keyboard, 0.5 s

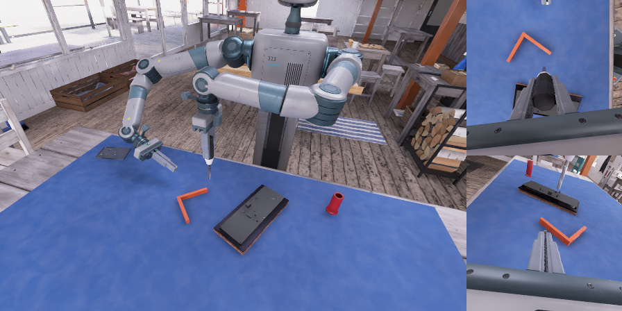R -236 646 741, 82 39 -41, -40 -12 -91, 2. L -68 479 642, 0 100 0, 35 0 94, 32. Base. Camera 726, 3 61 79, 100 -4 0

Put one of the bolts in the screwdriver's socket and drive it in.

R> d85 r8 s54 k2 e1 l18 z3 L> x10
